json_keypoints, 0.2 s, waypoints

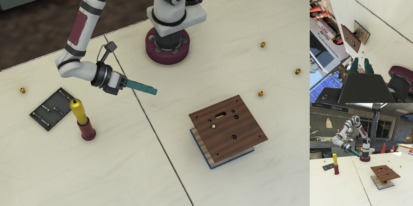R 261 -192 197, 36 78 -52, -76 -8 -65, 19. Camera 719 -395 1005, -45 21 -87, 43 90 0
{"arm": {"points": [218.6, -285.2, 259.4, 276.0, -190.5, 209.5, 246.7, -193.7, 184.6]}}

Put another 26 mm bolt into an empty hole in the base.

{"arm": {"points": [187.9, -319.6, 266.8, 236.4, -229.2, 201.6, 211.5, -242.9, 175.5]}}
